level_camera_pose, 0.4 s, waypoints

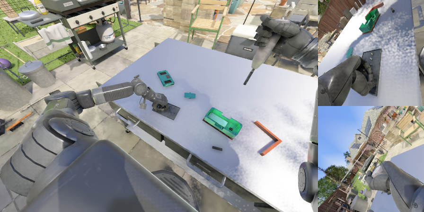R 281 148 401, -97 -9 22, 22 -2 98, 0, tips 36 63 103, 20 35 75, 5 33 75, -9 28 72, -20 27 69. L -7 593 413, 0 100 1, -100 0 -7, 0, tips 18 -40 106, 19 -53 107, 7 -44 73, -10 -40 65, -21 -39 59. Base. Head 35 50. Camera 591, -3 80 60, 100 3 0
R570537350403491522522498598000t500500500i500500500m500500500r500500500l500500500 L498648353500600501400500493000t500500500i500500500m500500500r500500500l500500500 B500500500 E500500

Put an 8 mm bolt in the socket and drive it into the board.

Rt498510493i501507477m500510476r499511475l498514478 L498647353500600501400500493000t500498499i500503500m500500496r500500495l500499496
